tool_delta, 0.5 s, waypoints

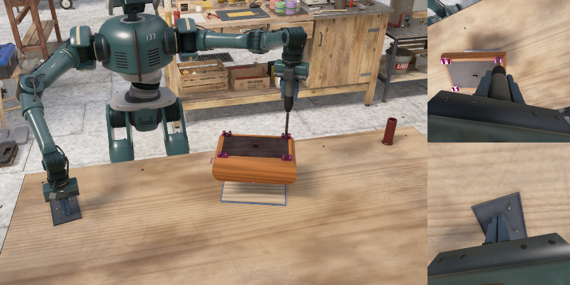R -542 979 1143, 0 100 0, -94 0 -34, 2. L 244 641 1330, 0 100 0, 93 0 -37, 32. Base. Camera 994, -1 53 85, 100 3 0

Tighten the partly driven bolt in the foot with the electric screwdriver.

R501500502501500500499 L499503507500502500468 B500500500
